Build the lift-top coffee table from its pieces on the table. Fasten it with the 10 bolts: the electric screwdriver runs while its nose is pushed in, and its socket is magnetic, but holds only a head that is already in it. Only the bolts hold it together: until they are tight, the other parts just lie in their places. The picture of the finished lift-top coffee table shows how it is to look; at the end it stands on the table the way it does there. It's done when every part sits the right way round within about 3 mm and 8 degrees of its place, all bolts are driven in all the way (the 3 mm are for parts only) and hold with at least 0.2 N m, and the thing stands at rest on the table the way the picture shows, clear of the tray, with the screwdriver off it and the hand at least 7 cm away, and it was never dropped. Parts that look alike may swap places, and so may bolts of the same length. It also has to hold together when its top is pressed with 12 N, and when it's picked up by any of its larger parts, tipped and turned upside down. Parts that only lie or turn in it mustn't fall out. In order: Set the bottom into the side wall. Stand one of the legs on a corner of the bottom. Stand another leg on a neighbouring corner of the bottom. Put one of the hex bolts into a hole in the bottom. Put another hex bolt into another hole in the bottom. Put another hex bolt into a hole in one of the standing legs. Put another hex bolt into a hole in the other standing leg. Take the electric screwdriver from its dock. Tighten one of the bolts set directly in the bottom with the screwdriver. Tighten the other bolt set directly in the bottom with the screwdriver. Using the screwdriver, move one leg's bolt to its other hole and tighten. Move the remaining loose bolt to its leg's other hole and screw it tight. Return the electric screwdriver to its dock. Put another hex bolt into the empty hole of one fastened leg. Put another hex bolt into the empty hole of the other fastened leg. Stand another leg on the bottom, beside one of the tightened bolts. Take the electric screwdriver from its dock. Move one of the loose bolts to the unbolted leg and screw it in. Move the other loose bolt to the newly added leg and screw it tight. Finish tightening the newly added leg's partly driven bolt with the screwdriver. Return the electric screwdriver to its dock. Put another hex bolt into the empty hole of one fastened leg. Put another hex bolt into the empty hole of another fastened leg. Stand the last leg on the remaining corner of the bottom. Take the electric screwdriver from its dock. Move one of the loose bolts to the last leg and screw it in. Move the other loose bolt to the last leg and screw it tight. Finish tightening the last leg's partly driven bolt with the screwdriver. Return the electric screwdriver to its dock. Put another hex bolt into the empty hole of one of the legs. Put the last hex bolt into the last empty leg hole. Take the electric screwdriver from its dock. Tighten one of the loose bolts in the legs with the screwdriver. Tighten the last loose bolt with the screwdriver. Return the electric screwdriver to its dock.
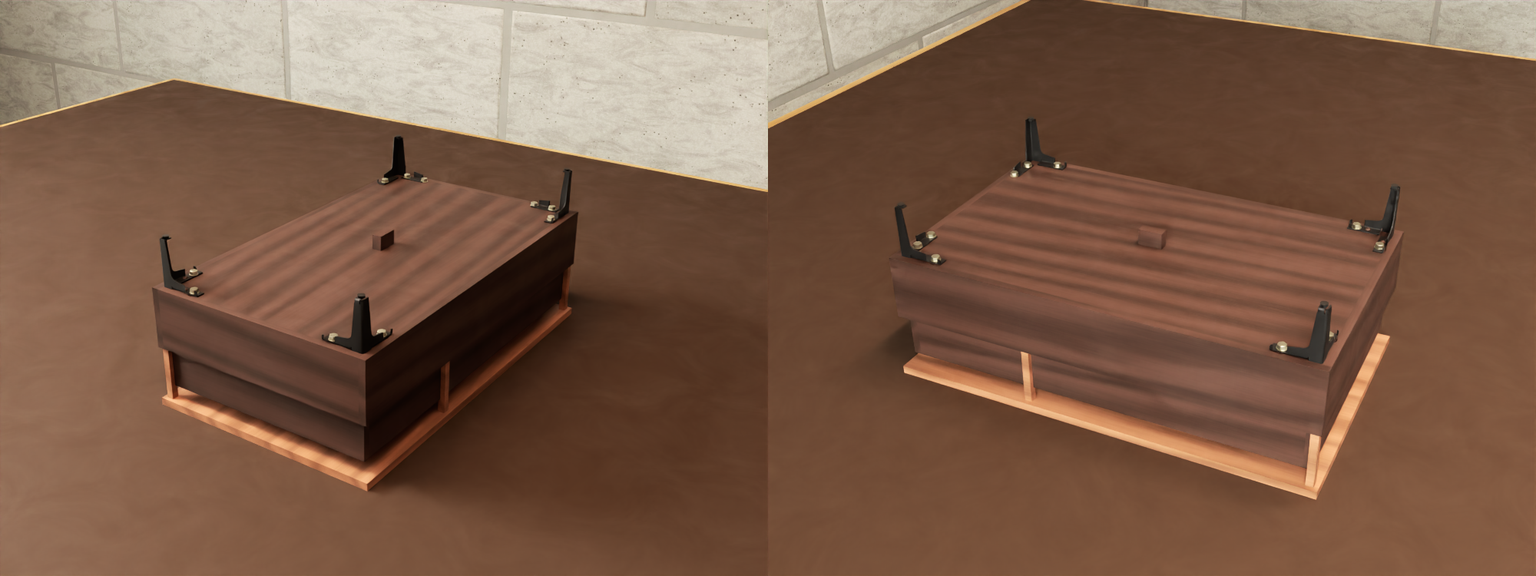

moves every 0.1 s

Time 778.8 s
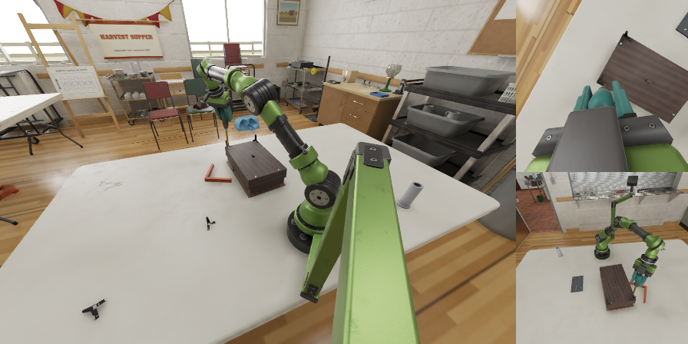C537 R467577456516593534591500458039e505532375

hold
hold
hold
hold
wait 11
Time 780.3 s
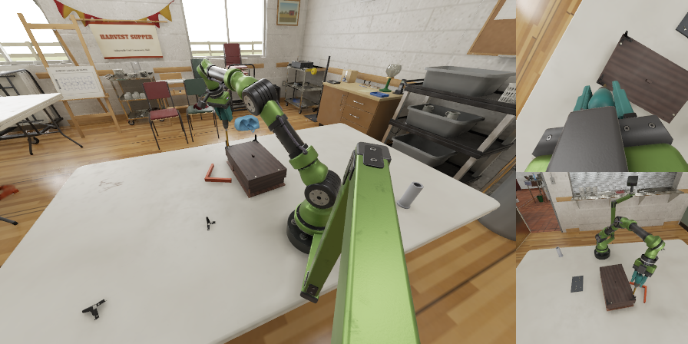C537 R467577456516593534591500458039e505532375

hold
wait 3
R500498499
R501489499
R501479500
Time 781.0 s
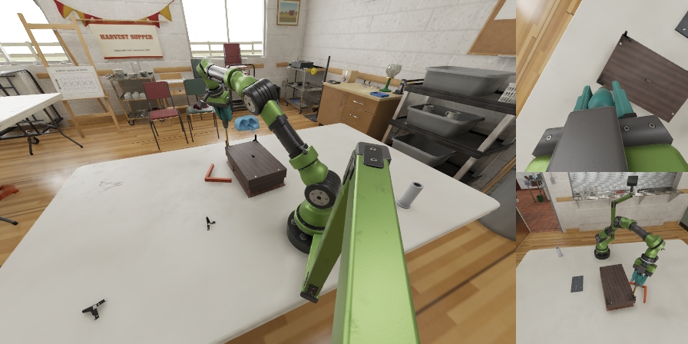C537 R467575456516593534591500458039e505532375

R507480507498500498500
R514488514496501496500
R514502517499500499500
R509513515503499503500
